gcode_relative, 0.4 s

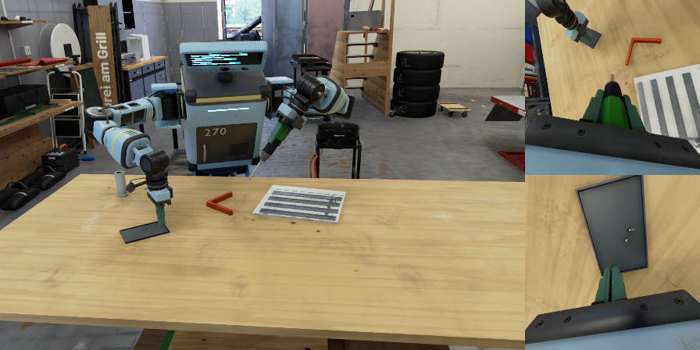R 543 -309 40, 0 0 -100, -96 -28 0, 2. L 562 86 289, -5 -57 -82, -54 70 -46, 33. Base. Camera 1881 -287 681, -91 23 -35, 25 97 -2

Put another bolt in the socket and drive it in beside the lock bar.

T1 G91 G1 X0.1 Y20.3 Z11.2 A3.3 B-1.5 C14.7 S0.0
T2 G91 G1 X-1.1 Y-19.4 Z-24.6 A0.0 B0.0 C0.0 S0.1
